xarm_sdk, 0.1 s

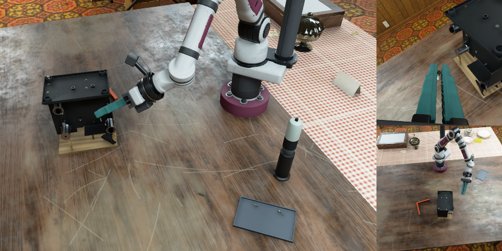R 460 -251 204, 32 -79 -53, -93 -16 -32, 6. Camera 1024 250 795, -68 -31 -66, -42 91 1
arm.set_servo_cartesian([460.1, -251.3, 203.6, -148.6, -51.7, -105.7])
arm.set_gripper_position(64)

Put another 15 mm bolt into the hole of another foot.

arm.set_servo_cartesian([462.6, -301.3, 220.3, -152.8, -61.5, -104.2])
arm.set_gripper_position(0)
